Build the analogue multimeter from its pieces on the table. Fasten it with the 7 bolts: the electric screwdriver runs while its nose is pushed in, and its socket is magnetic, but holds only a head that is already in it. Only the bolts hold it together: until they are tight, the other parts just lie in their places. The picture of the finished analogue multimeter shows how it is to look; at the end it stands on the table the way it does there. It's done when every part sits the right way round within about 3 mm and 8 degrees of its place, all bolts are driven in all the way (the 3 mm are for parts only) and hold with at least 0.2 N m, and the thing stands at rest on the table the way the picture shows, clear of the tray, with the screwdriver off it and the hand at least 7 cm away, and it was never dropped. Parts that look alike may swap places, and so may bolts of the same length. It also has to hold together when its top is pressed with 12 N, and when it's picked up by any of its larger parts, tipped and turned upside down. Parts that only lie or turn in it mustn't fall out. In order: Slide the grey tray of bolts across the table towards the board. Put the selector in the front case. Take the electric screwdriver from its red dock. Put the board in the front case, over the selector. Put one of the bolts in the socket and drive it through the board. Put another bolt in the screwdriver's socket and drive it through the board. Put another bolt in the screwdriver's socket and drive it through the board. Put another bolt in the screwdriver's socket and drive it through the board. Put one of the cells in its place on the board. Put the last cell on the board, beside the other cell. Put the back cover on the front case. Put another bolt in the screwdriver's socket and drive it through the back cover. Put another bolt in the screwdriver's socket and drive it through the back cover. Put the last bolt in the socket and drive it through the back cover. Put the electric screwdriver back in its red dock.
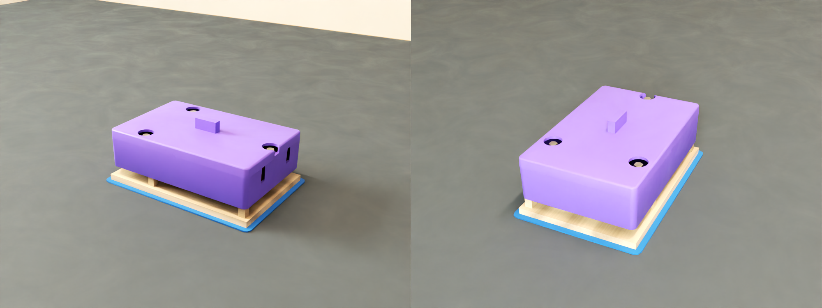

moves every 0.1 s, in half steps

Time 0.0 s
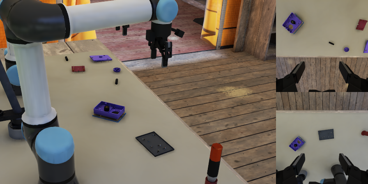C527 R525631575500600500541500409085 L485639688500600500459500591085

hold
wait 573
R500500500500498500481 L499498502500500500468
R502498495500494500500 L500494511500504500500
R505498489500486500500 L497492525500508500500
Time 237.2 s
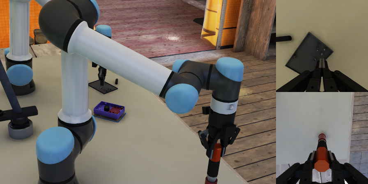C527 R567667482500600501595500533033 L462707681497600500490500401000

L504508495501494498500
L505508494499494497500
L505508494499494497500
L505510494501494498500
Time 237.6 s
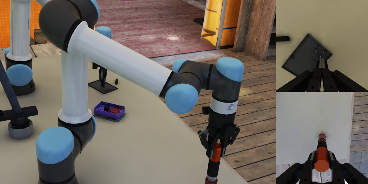C527 R567667482500600501595500533033 L463709680498600500494500400000

L505508494501494498500
L505508494500494500500
L507508494499494497500
L507508494499494497500
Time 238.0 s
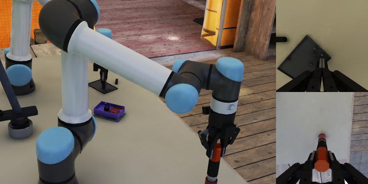C527 R567667482500600501595500533033 L464711679500600500499500400000

L507506494499492497500
L504506495
L501508498
L500506500
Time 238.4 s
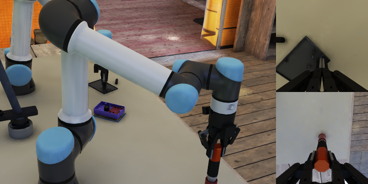C527 R567667482500600501595500533033 L465712678500600499502499400000

L500504500
L501504503
L499504508
L499504513
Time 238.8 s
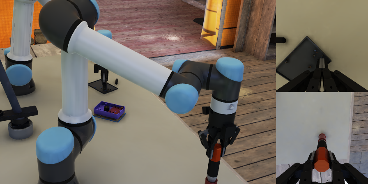C527 R567667482500600501595500533033 L465712679501600499502499400000

L499504513
L500504511
L501500498
L501502494
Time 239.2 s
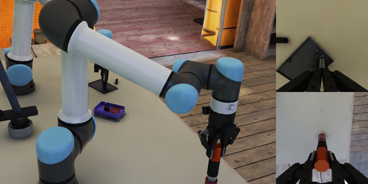C527 R567667482500600501595500533033 L465712680501600499502499400000

hold
hold
hold
hold
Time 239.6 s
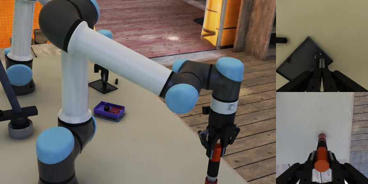C527 R567667482500600501595500533033 L465713680500600499502499400000

hold
hold
L500496500
L497488501
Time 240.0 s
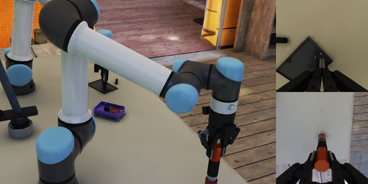C527 R567667482500600501595500533033 L465712680500600499502499400000

L490476508
L479466517500500500514
L472468523500500500510
L471478524
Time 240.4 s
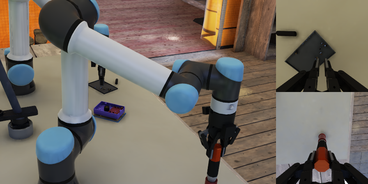C527 R567667482500600501595500533033 L460706684501600499502499400009

L478490519
L486498511
L491504505
hold
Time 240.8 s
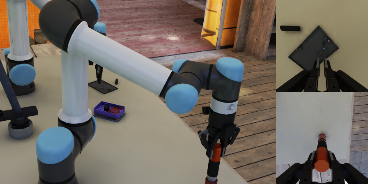C527 R567667482500600501595500533033 L457705686501600499502499400010

hold
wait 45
L502498501500502500500
L503498499500506500500
L503498497500514500500
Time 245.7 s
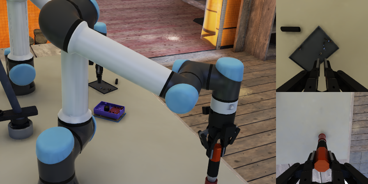C527 R567667482500600500595500533033 L458705686501600499500499400010

L505500498500524500500
L509502500500530500500
L510504498500532500500
L510506498500532500500
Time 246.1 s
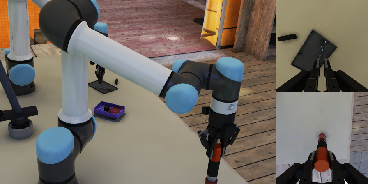C527 R567667482500600501595500533033 L460705686500600499479499402010

L510506498500532500500
L509504500500530500500
L507504499500526500500
L503504499500518500500
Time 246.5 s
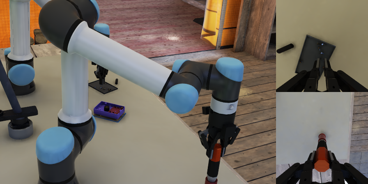C527 R567667482500600501595500533033 L461707685500600499458500409010

L500504500500514500500
L500502500
L500500500500502500500
hold
hold
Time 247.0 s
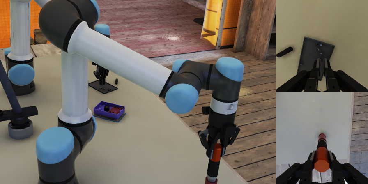C527 R567667482500600501595500533033 L461707685500600500453500412010

hold
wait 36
L500500500500500500490
L503502499500498500500
L504506495500494500500
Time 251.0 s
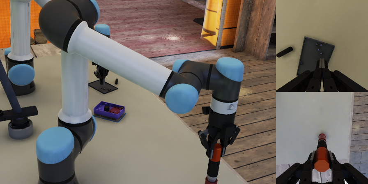C527 R567667482500600501595500533033 L462707685500600500453500412000

L503508493500490500500
L503508493500488500500
L505508494500490500500
L505508494500490500500
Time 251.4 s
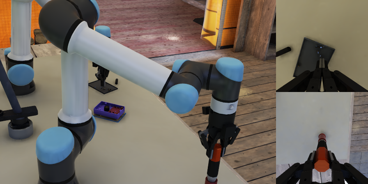C527 R567667482500600501595500533033 L463709684500600500460500408000

L503508493501488498500
L504508491501488498500
L504508491500488500500
L503506493500488500500
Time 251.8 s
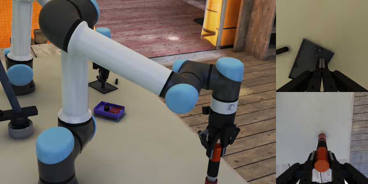C527 R567667482500600501595500533033 L464711682500600500469500405000

L502506495500490500500
L501508498
L498508499
L498506499
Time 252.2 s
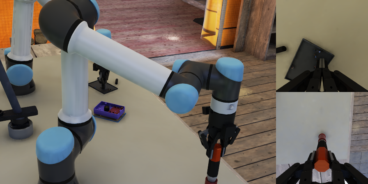C527 R567667482500600501595500533033 L464712681500600500473500404000

L501502503
L503500508
L504500511
L501500512
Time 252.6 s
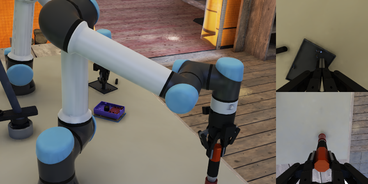C527 R567667482500600501595500533033 L464713682500600500473500404000

L501500512
L504500511
L504500511
L501500512
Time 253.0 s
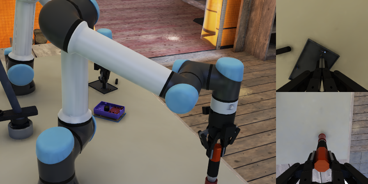C527 R567667482500600501595500533033 L465712685500600500473500404000

L501500512
L503500512
L503502512
L502502510
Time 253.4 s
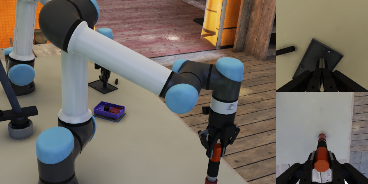C527 R567667482500600501595500533033 L465712688500600500473500404000

L499500497
L498502495
hold
hold
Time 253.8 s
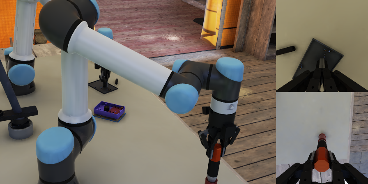C527 R567667482500600501595500533033 L465712687500600500473500404000

hold
hold
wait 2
L500500500
L500492500
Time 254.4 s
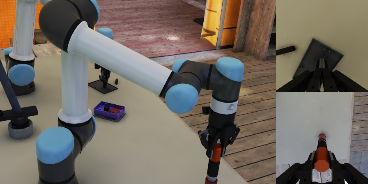C527 R567667482500600501595500533033 L465712687500600500473500404000

L492480503
L483468508500500500514
L477466512500500500510
L475474513
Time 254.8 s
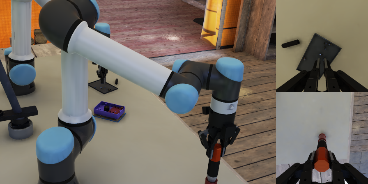C527 R567667482500600501595500533033 L461706689501600500473500404010

L478488510
L486498507
L494500504
hold
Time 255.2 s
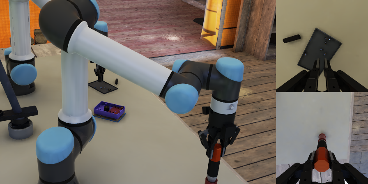C527 R567667482500600501595500533033 L459705691500600500473500404010

L500500500
hold
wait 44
L500500500500502500500
L500500500500510500500
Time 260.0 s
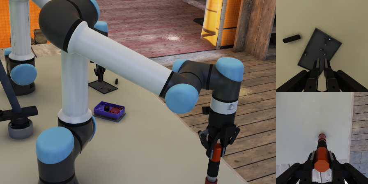C527 R567667482500600501595500533033 L459705690500600500471500404010

L500500500500520500500
L500498500500530500500
L500498500500536500500
L501498498500536500500
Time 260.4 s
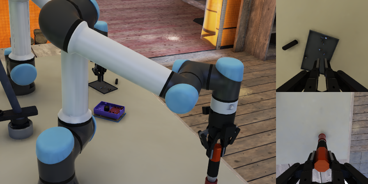C527 R567667482500600501595500533033 L459705690500600500450500413010

L501500498500538500500
L502500501500538500500
L502500501500538500500
L501498498500538500500
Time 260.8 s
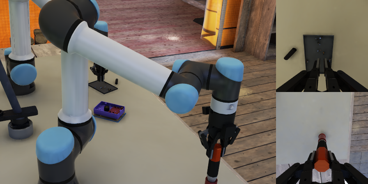C527 R567667482500600501595500533033 L459705690500600500427500431010

L501498498500538500500
L501500498500536500500
L501502498500538500500
L503502499500538500500
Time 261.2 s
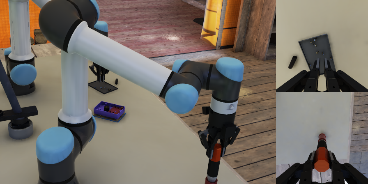C527 R567667482500600501595500533033 L459705690501600500411500455010

L503500499500538500500
L501500498500536500500
L501500498500536500500
L503500499500538500500
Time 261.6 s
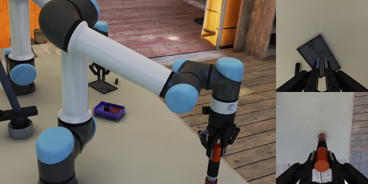C527 R567667482500600501595500533033 L460705690501600500402501481010

L503500499500538500500
L501500498500538500500
L501500498500536500500
L501500498500538500500
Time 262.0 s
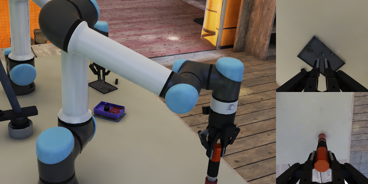C527 R567667482500600501595500533033 L460705689501600500400501510010

L502500501500538500500
L502500501500538500500
L501500498500536500500
L501500498500536500500
